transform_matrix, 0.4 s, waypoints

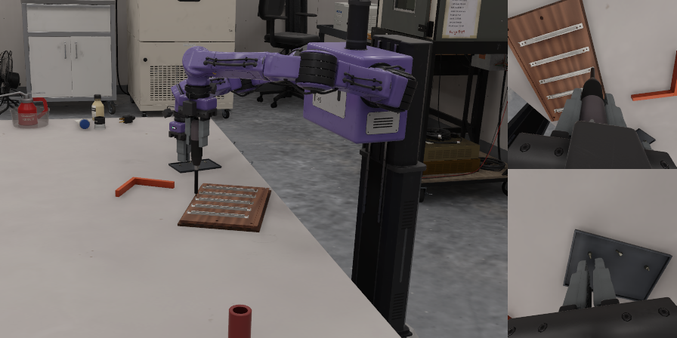R 481 -302 35, 0 -1 -100, -84 -54 0, 10. L 554 48 185, 0 0 -100, 57 -82 0, 31. Base. Camera 1130 1771 667, -38 -88 -29, -92 39 4
right matrix: 0.544 -0.839 0.000 0.481 -0.839 -0.544 -0.009 -0.302 0.008 0.005 -1.000 0.035; gripper: 0.010
left matrix: 0.820 0.572 0.003 0.554 0.572 -0.820 0.001 0.048 0.003 0.001 -1.000 0.185; gripper: 0.031
base: 0.000 0.000 0.000

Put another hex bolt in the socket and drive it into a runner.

right matrix: 0.542 -0.841 0.002 0.481 -0.841 -0.542 -0.009 -0.302 0.009 0.004 -1.000 0.032
left matrix: 0.820 0.572 0.004 0.553 0.572 -0.820 0.000 0.048 0.003 0.002 -1.000 0.186; gripper: 0.022
